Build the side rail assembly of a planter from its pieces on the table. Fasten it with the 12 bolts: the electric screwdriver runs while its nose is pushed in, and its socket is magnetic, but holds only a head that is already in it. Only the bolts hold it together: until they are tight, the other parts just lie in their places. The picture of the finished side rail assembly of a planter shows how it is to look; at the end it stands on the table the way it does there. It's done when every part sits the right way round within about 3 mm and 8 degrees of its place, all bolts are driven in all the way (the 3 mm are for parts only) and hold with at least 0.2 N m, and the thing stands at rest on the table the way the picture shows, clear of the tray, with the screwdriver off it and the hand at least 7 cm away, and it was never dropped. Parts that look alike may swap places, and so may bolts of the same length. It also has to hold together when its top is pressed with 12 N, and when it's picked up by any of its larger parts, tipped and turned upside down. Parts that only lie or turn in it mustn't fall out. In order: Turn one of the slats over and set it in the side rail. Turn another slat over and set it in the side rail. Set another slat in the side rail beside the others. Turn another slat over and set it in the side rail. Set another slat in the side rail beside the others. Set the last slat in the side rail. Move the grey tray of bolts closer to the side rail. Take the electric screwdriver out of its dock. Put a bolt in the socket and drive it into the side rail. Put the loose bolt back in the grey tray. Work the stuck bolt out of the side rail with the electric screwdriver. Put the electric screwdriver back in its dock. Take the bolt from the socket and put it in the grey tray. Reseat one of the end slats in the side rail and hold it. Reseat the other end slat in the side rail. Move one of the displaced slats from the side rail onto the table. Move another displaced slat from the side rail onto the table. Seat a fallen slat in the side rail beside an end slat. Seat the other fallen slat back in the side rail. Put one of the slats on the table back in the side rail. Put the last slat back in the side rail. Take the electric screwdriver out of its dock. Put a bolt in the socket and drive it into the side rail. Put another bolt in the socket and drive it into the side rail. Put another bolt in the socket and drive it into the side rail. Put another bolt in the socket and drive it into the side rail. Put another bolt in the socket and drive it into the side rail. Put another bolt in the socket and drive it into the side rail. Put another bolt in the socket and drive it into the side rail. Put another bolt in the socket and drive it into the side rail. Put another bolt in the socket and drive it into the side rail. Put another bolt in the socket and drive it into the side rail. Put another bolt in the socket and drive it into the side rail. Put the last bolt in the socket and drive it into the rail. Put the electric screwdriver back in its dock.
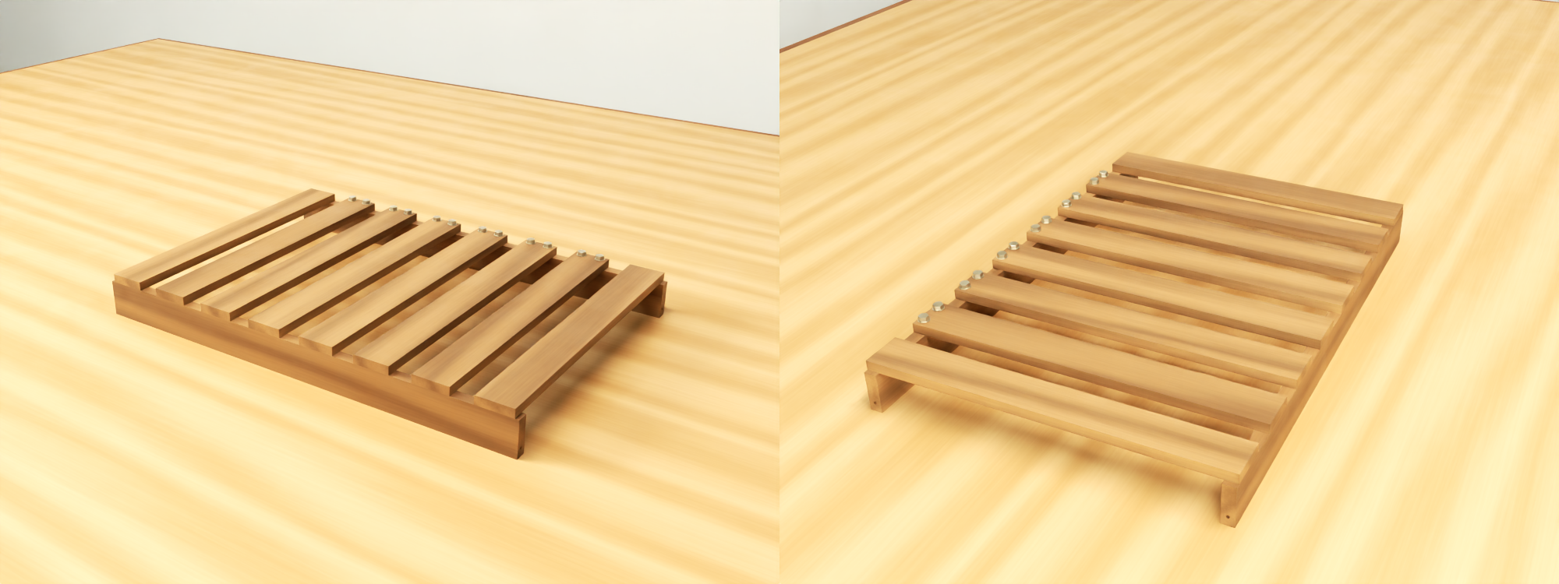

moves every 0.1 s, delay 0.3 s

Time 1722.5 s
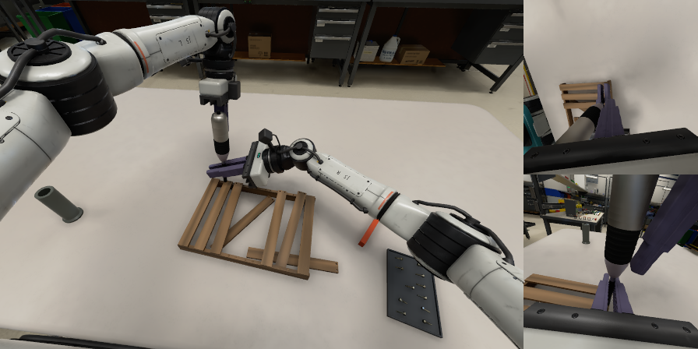C548 R462612350408536515516502599010e569577281 L473595357495597476518524595000e442529307 E506548

hold
hold
hold
hold
hold
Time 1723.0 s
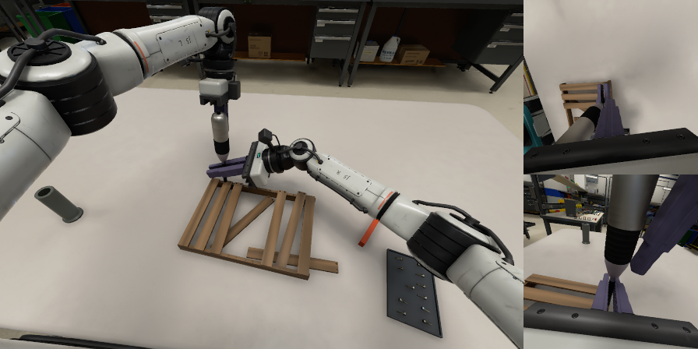C548 R462612350408537514516502599010e569577281 L473595357495597476518524595000e442529307 E506548

hold
hold
hold
hold
hold
